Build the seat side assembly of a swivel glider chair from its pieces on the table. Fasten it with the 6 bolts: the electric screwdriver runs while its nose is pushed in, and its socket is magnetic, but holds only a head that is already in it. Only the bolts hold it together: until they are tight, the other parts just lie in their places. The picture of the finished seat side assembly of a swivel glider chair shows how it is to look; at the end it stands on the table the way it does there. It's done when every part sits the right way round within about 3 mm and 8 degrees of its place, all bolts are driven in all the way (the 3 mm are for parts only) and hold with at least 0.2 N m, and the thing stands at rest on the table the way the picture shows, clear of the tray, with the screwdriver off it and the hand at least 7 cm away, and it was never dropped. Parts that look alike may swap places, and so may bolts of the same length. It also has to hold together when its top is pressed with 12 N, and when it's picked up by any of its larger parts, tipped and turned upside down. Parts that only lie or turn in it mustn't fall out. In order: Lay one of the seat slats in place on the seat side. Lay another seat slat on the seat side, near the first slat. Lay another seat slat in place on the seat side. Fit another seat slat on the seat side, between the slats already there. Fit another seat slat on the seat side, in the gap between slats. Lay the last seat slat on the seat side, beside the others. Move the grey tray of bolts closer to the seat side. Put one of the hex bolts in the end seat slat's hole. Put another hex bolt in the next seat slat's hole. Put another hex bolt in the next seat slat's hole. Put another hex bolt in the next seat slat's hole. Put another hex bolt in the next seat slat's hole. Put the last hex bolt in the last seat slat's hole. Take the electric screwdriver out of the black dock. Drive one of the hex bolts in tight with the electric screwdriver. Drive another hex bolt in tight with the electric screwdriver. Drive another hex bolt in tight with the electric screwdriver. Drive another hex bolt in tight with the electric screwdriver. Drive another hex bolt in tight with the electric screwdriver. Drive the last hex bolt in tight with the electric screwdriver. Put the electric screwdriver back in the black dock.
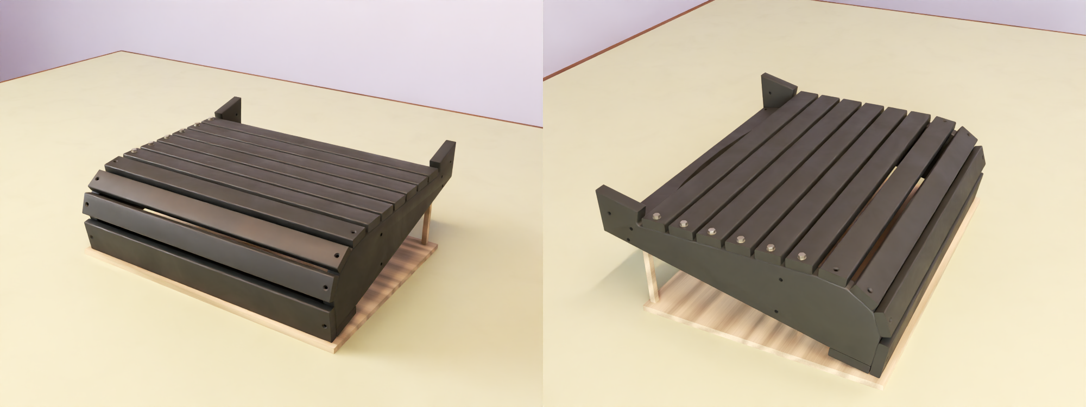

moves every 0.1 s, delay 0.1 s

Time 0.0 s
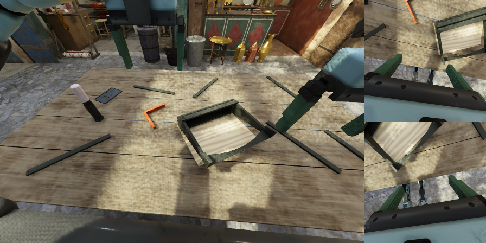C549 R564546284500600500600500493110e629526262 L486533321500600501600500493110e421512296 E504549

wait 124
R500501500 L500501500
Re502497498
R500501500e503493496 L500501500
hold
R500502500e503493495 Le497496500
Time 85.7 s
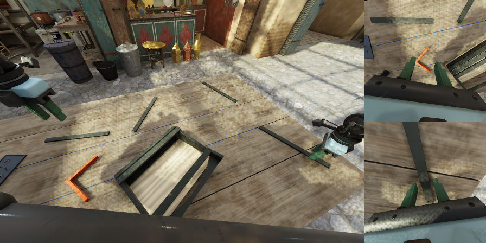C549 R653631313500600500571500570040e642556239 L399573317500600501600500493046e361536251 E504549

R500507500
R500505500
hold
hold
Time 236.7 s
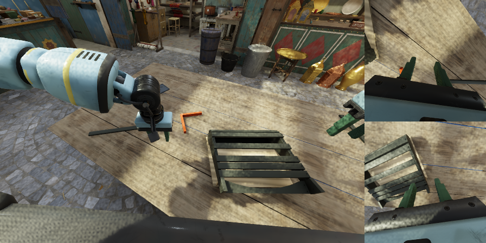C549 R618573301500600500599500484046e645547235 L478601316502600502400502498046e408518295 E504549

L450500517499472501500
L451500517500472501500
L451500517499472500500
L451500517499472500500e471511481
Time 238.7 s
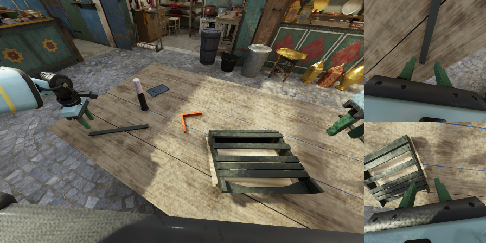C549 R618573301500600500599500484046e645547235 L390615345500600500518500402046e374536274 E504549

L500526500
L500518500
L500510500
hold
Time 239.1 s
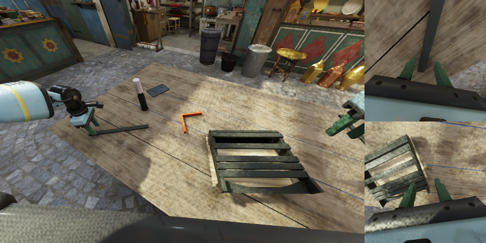C549 R618573301500600500599500484046e645547235 L390627345500600500518500402046e376541276 E504549

L500501500
hold
L500500500
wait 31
L500501500
L501503501
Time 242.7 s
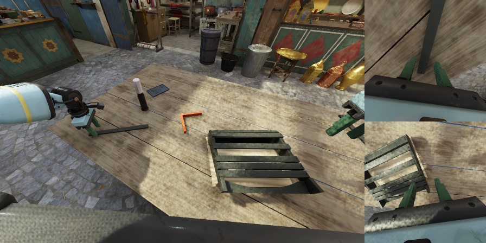C549 R618573301500600500599500484046e645547235 L390628345500600500518500402046e376541276 E504549

L502505501
L502505501
L502505501
L502505502
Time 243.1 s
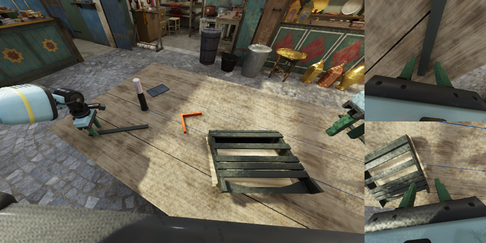C549 R618573301500600500599500484046e645547235 L391630346500600500518500402046e377542277 E504549

L501506501
L501506501
L500506500
L500505500
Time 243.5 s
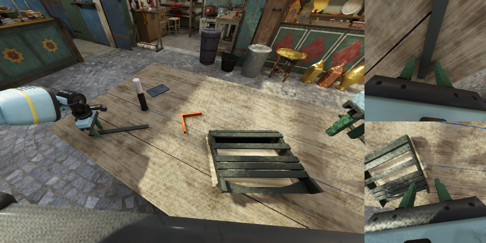C549 R618573301500600500599500484046e645547235 L392632346500600500518500402046e377543278 E504549

L500504500
L500504500
L500504500
L500503500
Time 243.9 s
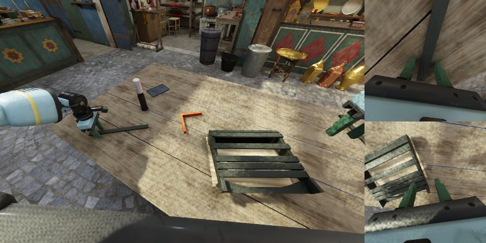C549 R618573301500600500599500484046e645547235 L391634346500600500518500402046e378544279 E504549

L500503500
L500504500
L500500500
hold
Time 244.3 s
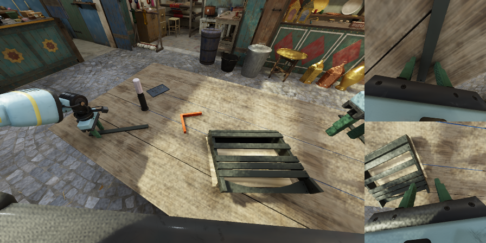C549 R618573301500600500599500484046e645547235 L391635346500600500518500402046e378544279 E504549

hold
hold
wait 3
L500500500500500500490
L500499500
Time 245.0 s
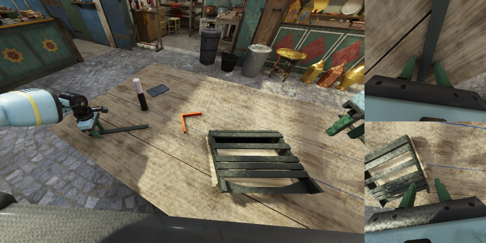C549 R618573301500600500599500484046e645547235 L392634346500600500518500402046e378544279 E504549

L500497500
L500496500
hold
hold
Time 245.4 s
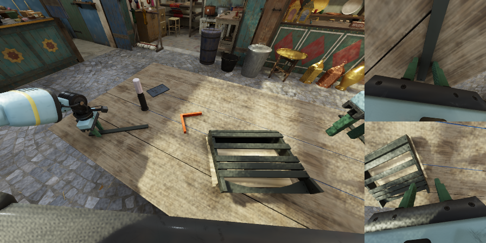C549 R618573301500600500599500484046e645547235 L392634346500600500518500402036e378544278 E504549

hold
hold
hold
L500500500500500500464
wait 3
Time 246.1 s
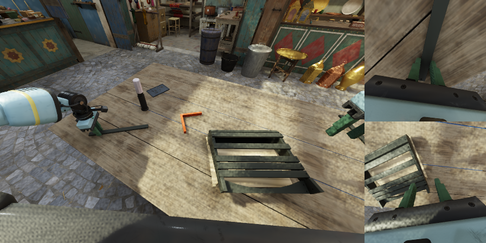C549 R618573301500600500599500484046e645547235 L392633346500600500518500402023e378544278 E504549

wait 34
L499496500
L499489500
L500478501
L501469500
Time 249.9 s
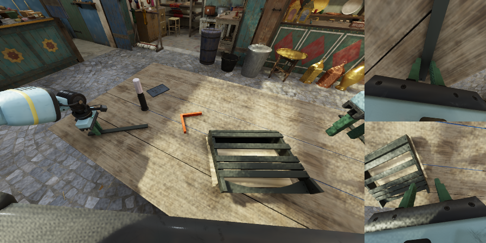C549 R618573301500600500599500484046e645547235 L391631346500600500518500402023e377543278 E504549

L501461500
L501458499
L501457500
L500457500
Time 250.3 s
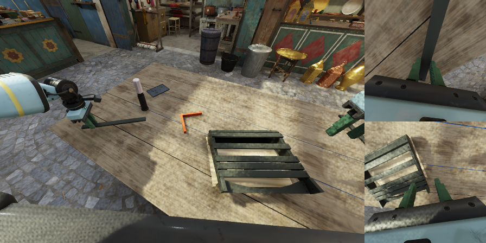C549 R618573301500600500599500484046e645547235 L392616346500600501518501402023e374537275 E504549

L500456501e499482496
Re500500500 L500455500
L501455501
L500459499e501485498
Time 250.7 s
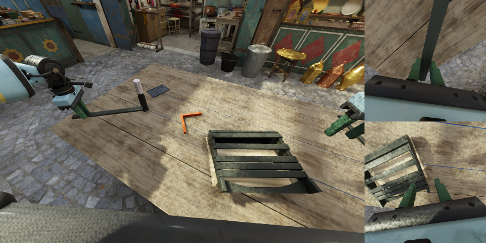C549 R618574302500600500599500484046e645547235 L392597347500600501518501402023e373531272 E504549

Re500499500 L500458501
L500465500e503486499
L500478499
L500482501
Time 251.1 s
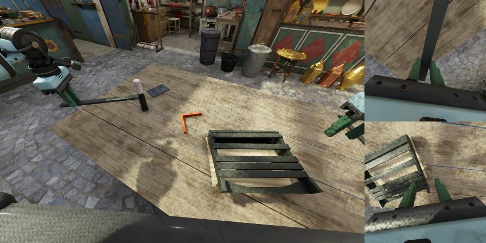C549 R618574301500600499599500484046e645548235 L391581346500600500518500402023e374525271 E504549

L499494500
L500498500
hold
hold
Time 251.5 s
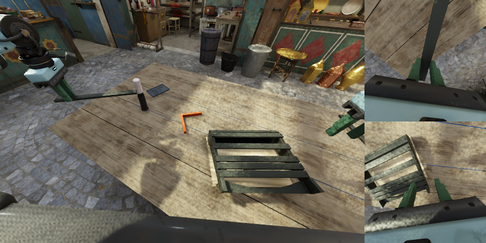C549 R618573301500600500599500484046e645547235 L392576346500600500518500402023e374523271 E504549

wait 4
B500497500
B500494500
B499491500
B499488500
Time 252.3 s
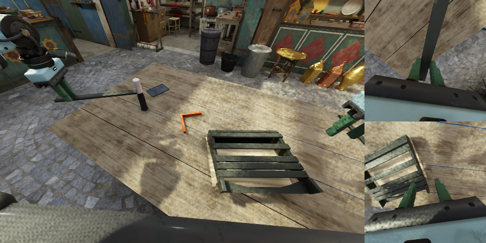C549 R618573301500600500599500484046e645547235 L392576346500600500518500402023e375523271 E504549

B499485500
B499482500
B498479500
B498476500
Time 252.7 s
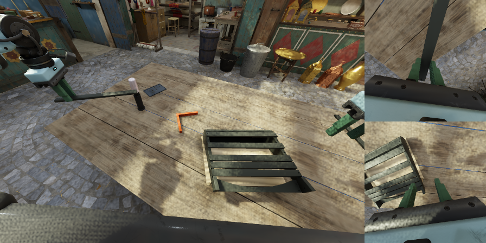C549 R618573301500600500599500484046e645547235 L392576346500600500518500402023e375523271 E504549

B498474500
B498472500
B498470500
L500500500 B498468500
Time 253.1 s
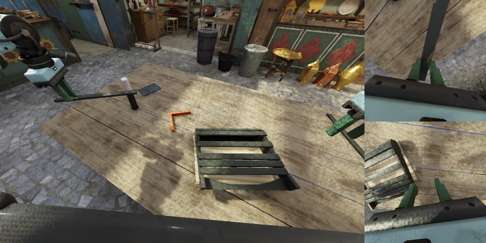C549 R618573301500600500599500484046e645547235 L392576346500600500518500402023e375523271 E504549

B498466500
B497464500
B497463500
B497462500
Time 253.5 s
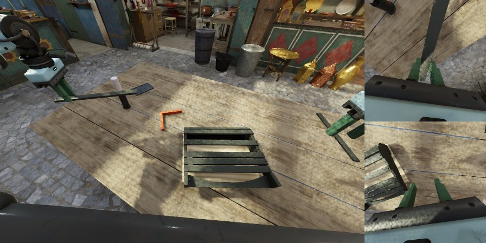C549 R618573301500600500599500484046e645547235 L392576346500600500518500402023e375523271 E504549

B497461500
B497461500
B498460500
B498460500
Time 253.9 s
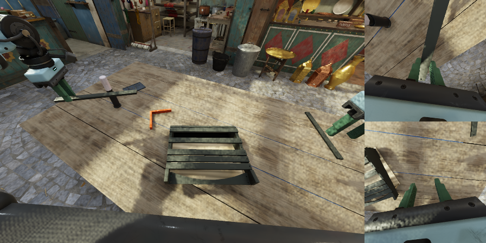C549 R618573301500600500599500484046e645547235 L392576346500600500518500402023e374523271 E504549

B497460500
B497461500
B497461500
B497462500
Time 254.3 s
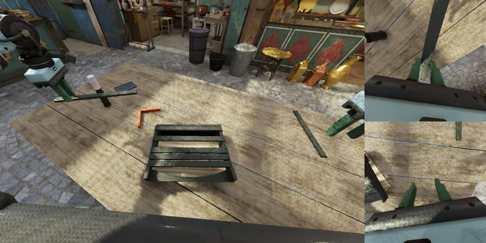C549 R618573301500600500599500484046e645547235 L391576346500600500518500402023e374523271 E504549

B497462500
B497464500
B498466500
B498468500
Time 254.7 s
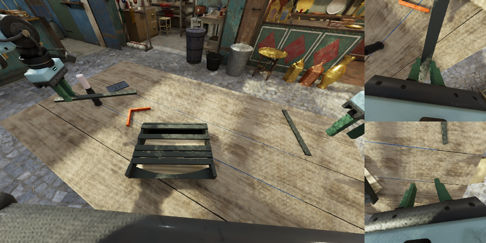C549 R618574301500600500599500484046e645547235 L391576346500600500518500402023e374523271 E504549

B498469500
B498471500
B498473500
B498476500
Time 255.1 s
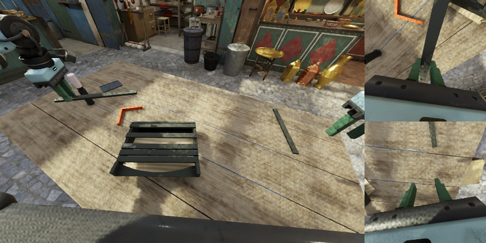C549 R618573301500600500599500484046e645547235 L391576346500600500518500402023e374523271 E504549

B498479500
B499482500
B499485500
B499487500
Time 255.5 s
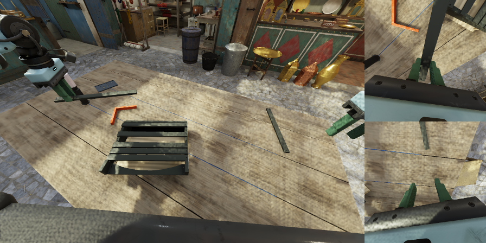C549 R618573301500600500599500484046e645547235 L391576346500600500518500402023e374523271 E504549

B499490500
B500493500
hold
hold
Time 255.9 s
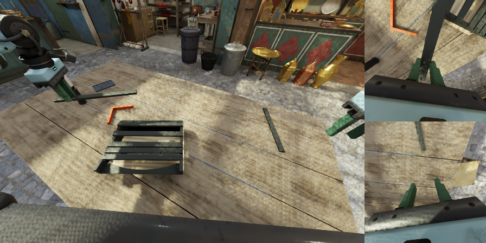C549 R618574301500600500599500484046e644547235 L391576346500600500518500402023e374523271 E504549

hold
hold
hold
hold
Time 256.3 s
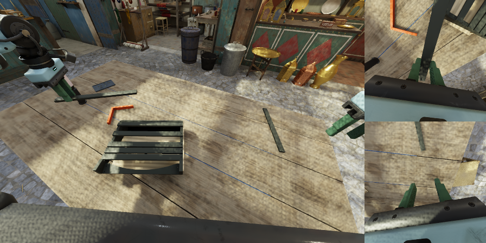C549 R618573301500600500599500484046e645547235 L392576346500600500518500402023e375523271 E504549

hold
hold
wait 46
L500498500
L501494500
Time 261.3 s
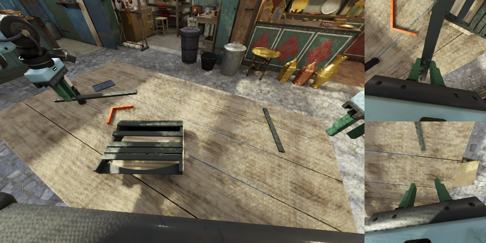C549 R618573301500600500599500484046e645547235 L392576346500600500518500402023e374523271 E504549

L504490499500504500500
L508488498500508500500
L516491496500515500500
L523498494500522499500
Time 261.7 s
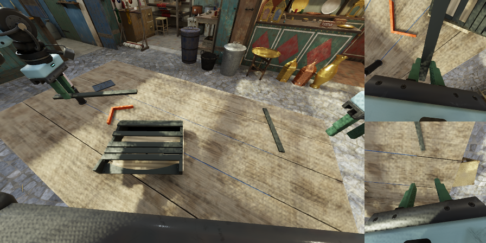C549 R618573301500600500599500484046e645547235 L394572346500600500510500400023e375521271 E504549

L528504493500526499500
L530508492500528500500
L531509492500530500500
L530509492500530499500e503499504
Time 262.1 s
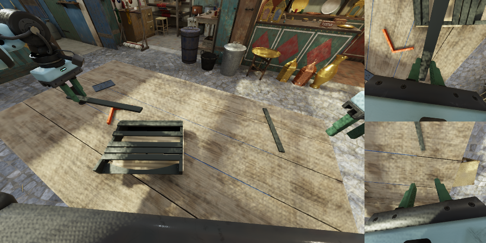C549 R618573301500600500599500484046e645547235 L406574343499600501470500405023e375522272 E504549

L530509492500530499500
L531509492500530500500
L531510492500529500500
L530509492500529499500
